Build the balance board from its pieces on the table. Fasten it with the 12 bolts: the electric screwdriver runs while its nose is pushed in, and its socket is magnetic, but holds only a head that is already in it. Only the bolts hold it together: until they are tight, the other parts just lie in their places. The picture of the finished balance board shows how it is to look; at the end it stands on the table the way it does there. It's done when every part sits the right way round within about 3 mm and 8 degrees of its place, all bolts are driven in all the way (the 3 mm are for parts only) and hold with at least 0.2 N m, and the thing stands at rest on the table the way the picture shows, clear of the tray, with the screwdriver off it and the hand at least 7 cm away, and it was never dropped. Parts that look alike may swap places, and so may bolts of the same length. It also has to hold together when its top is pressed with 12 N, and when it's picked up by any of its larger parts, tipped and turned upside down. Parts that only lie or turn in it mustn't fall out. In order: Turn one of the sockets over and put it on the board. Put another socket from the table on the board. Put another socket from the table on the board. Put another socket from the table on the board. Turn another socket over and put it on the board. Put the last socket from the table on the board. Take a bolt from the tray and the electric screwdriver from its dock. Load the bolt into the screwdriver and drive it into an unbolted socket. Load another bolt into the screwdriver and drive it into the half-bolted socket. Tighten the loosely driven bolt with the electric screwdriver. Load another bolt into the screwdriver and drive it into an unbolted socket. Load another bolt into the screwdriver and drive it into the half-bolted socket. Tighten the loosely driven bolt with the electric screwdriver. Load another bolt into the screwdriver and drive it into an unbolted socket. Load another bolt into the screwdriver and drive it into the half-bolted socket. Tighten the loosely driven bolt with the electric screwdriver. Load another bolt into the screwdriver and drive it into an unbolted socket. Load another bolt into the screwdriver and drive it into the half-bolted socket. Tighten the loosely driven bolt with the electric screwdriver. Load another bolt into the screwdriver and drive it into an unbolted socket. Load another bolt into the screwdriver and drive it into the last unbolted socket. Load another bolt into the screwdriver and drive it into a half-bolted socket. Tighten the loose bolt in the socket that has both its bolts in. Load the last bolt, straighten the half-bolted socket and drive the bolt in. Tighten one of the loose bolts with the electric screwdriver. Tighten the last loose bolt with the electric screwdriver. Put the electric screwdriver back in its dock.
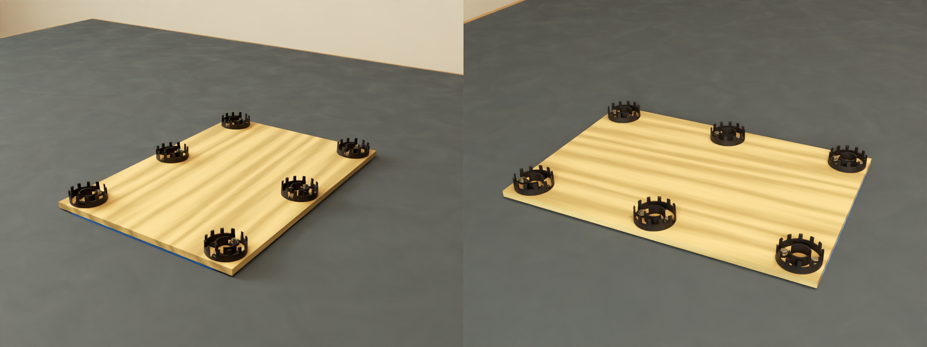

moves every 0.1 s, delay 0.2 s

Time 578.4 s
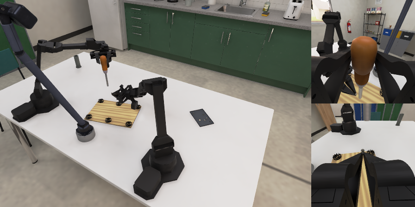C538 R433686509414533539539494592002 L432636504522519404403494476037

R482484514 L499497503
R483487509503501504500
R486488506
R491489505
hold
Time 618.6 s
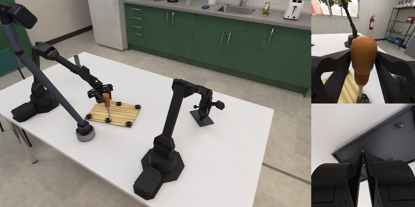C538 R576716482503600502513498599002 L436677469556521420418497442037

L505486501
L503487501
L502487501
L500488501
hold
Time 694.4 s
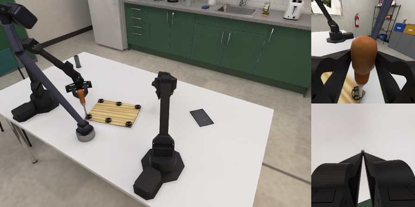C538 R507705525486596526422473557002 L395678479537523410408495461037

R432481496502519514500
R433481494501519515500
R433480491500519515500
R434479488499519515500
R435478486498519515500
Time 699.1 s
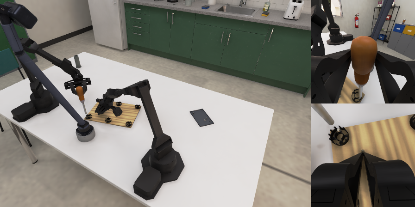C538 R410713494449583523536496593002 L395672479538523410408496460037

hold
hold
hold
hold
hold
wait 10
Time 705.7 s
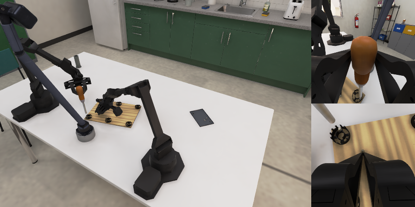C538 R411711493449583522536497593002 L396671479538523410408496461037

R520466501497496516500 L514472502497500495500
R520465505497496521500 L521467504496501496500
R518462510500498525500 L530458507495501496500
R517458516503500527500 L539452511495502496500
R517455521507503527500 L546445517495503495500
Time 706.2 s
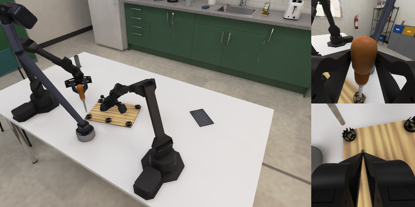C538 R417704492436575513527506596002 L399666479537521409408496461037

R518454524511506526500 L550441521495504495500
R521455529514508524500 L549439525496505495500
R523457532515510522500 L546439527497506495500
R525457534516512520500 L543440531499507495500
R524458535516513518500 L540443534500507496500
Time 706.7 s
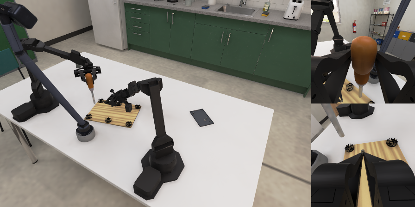C538 R424694498417553520527506596002 L414651484533516407406495466037

R517463534514512514500 L534451538502506497500
R508470532512510511500 L527462538504505498500
R498477524509507507500 L520475534504504498500
R490482518506504505500 L515487528504503498500
R487485513 L508497519
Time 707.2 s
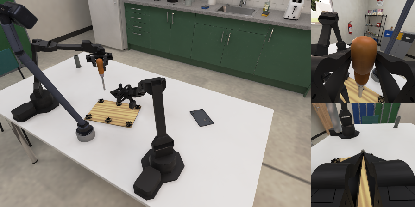C538 R432685510413531539540496592002 L429636497525517405404494474037

R486487508503501503500 L502503511501501498500
R489488505502500503500 L499502506
L498499504
R495489503
L499495502500500498500
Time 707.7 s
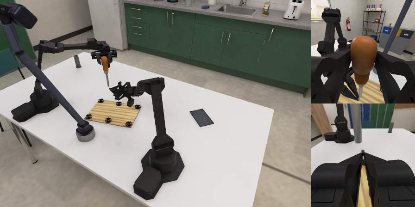C538 R429683515414527544544495590002 L433638505522521405403494476037

hold
hold
hold
hold
hold
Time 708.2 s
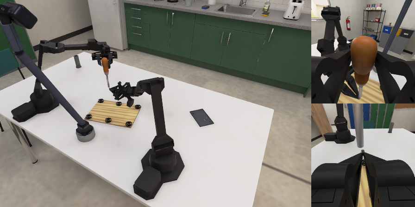C538 R429683515414527544544495590002 L433640505522522405403494477037

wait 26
L499490501
L500492502
L500494503
L499495502
hold
L498493501
hold
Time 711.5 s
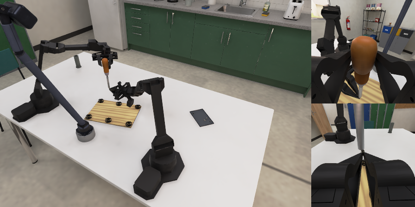C538 R429683515414527544544495590002 L433641506521522405403494477037

hold
hold
L499491501
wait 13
L499491501
L498492502
hold
L499493502
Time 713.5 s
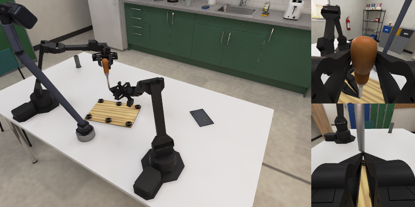C538 R429683515414527544544495590002 L433641506521522405403494477037

hold
L500493501
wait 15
L499492501
L499492502
hold
L499492503
L498493503
hold
hold
hold
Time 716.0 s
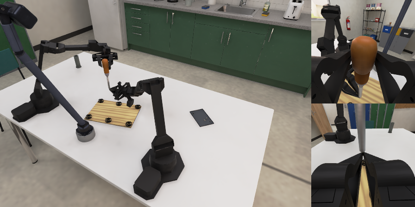C538 R429683515414527544544495590002 L433642506521521405403494477037

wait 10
L499490501500497497500
L499488501500494496500
L499487501500489496500
L498486501501485495500
L498486500501482495500
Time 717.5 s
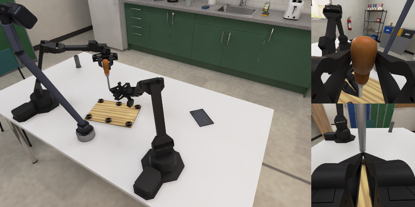C538 R429684515414527544544495590002 L433643506526521406404493472037

L498486498501480495500
L499486499501478495500
L499486499501478495500
L499486500501478495500
L499486500500478495500
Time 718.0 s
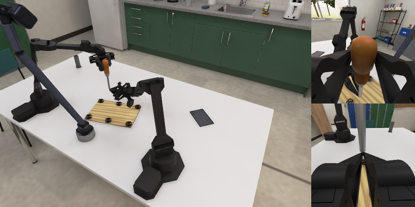C538 R429684515414527544544495590002 L434643507548522415413495450037

L499486501500478495500
L499486501500478495500
L499486501501478495500
L498486501501478495500
L498486501501478495500
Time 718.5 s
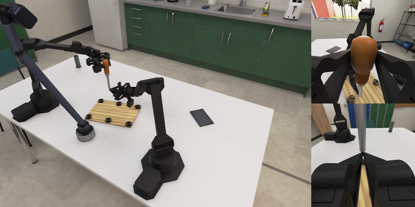C538 R429684515414527544544495590002 L435642509573522435434497425037

L498485502500478494500
L498485502500478495500
L498486502500479496500
L497487501500483497500
L496488500500488497500
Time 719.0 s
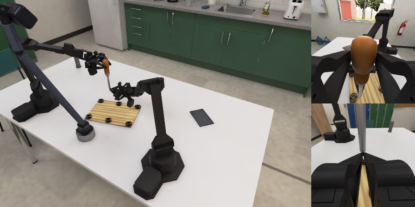C538 R429684515414527544544495589002 L436642510590520460460500409037

hold
L495487499
hold
hold
L496487498500500497500
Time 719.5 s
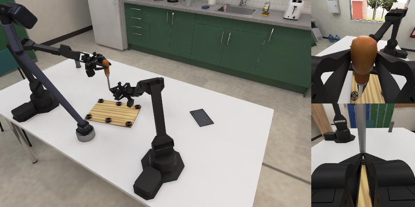C538 R429684515414527544544495590002 L436642511593520470470500405037

hold
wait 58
R497484502503500502514
hold
hold
hold
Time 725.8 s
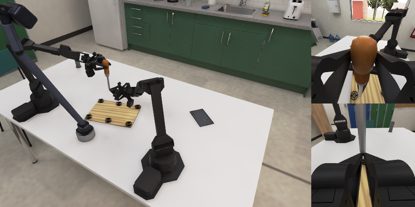C538 R428684515414527544544495590004 L436642511593520470470500405037

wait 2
R499484501
R503482499504500502500
R510482497
R519483495504500501500
R530484496504500500500 L496486497
R541486498503500499500 L495487493500503496500
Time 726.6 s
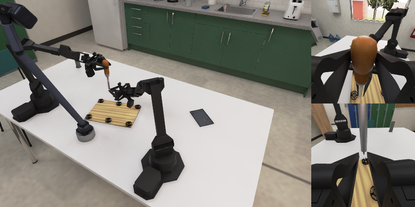C538 R430684513414527543543495590016 L436642511593521471470500405037

R548488501502499497500 L492489487500505497500
R555489507502499494500 L488493478500509497500
R560491512501499491503 L484500469500513497500
R565494514500499488500 L478507460500517497500
R569496515499499486496 L472512454500520498500
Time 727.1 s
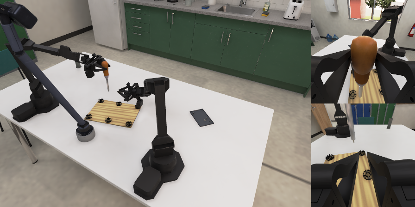C538 R448686514416534541542494591018 L434645507591522465464500407037

R571497514499500485500 L466516450499521498500
R572499511498501484500 L461517448499523498500
R572500507497502484500 L457516449498523497500
R572500504496503483500 L456514453497522498500
R573500501496504483500 L457516459497520498500
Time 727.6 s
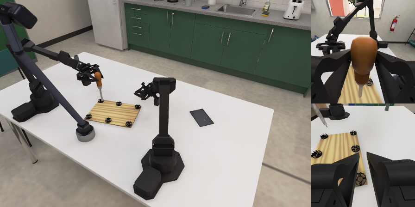C538 R472692516424552538541493591014 L423656491579524444442500419037

R574500499496505483500 L461516466496518499500
R576498497495506483503 L467515474496514498500
R577496496495506483500 L475515483496510498500
R578493493494507483495 L483514492
R578491491494508483494 L490511499498503499500
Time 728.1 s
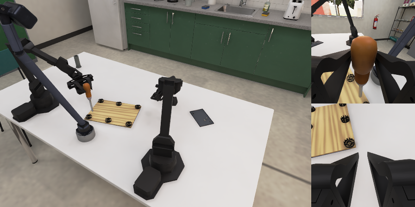C538 R503699514441574533545496589017 L407667477562523425423498436037

R577490488494509483500 L495507502
R575490486494509483500 L499503503
R574489483494509483500
R574489480493510483500
R574488479493511483500 L501494501
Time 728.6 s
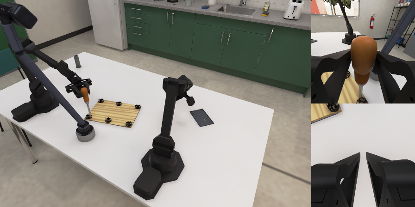C538 R528702508459587527553498585011 L404672476559523423421497439037

R574487477493511483503
R573485474493511483500
R572484470493512482495
R571483468493512482500
R567484467493512483500
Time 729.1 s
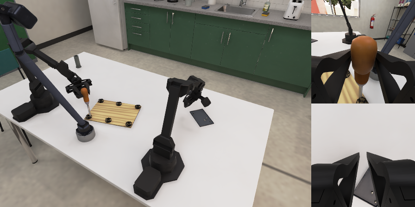C538 R555703497481597518564499577014 L404672476559523423421497439037

R561490468493511485500
R552498471493510488500
R540506475494508491500
R528514482496506493500
R518518490
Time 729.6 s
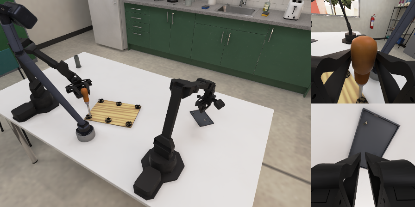C538 R577703483500600506574496567008 L404672476559523423421497439037

R510519495
R506515499
R504510500
hold
hold
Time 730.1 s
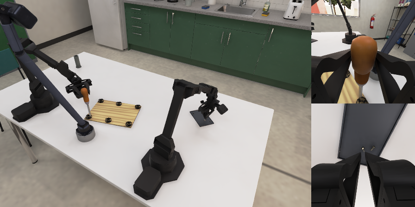C538 R583711480504600502576495565008 L404672476559523423421497439037

hold
hold
hold
hold
hold
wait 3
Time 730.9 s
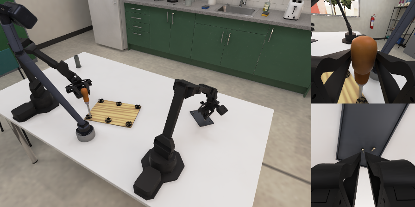C538 R583712480504600502575495565008 L404672476559523423421497439037

hold
hold
hold
hold
hold
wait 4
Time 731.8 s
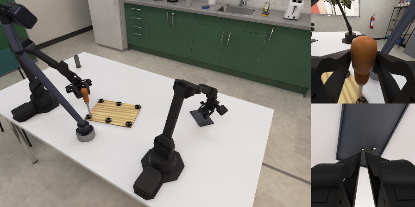C538 R583712480504600502576495565008 L404672476559523423421497439037

hold
hold
hold
hold
hold
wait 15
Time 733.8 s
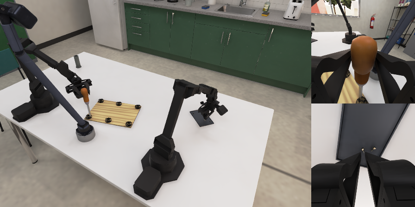C538 R583712480504600502576495565008 L404673476559523423421497439037

hold
hold
hold
hold
hold
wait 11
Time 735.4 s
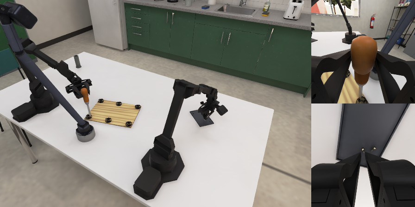C538 R583712480504600502576495565008 L404673476559523423421497439037

hold
hold
hold
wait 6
L502493502
L501495503
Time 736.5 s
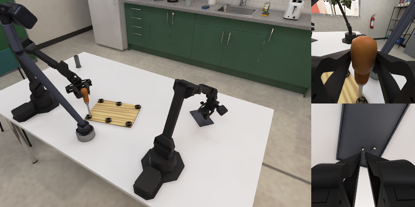C538 R583712480504600502576495565008 L404673476559523423421497439037

R504498500 L500497504
R504501500 L499499505
R504503500 L499500504
R504504500 L499501502
R504504499 L499501501
R504503499 L500500501
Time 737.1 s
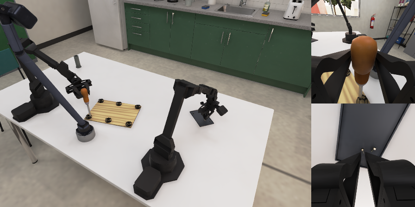C538 R583713480504600502576495565008 L403674477559523423421497439037

R504502499 L500498501
R503501499 L501497500
R503500500 L502496501
hold
R503499500
